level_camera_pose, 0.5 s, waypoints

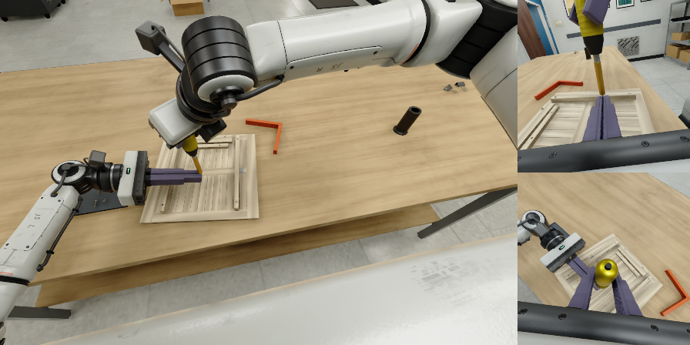R -151 317 314, -43 80 41, 68 0 73, 32. L -160 460 311, 94 27 20, 21 0 -98, 1. Base. Head -12 55. Camera 537, 0 82 57, 100 0 0
R462579329457580541568500573032 L460615328594527520521500402001 B500500500 E500500

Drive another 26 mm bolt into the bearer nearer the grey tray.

R462579329461580545576500565000 L460615328594528520521500402001
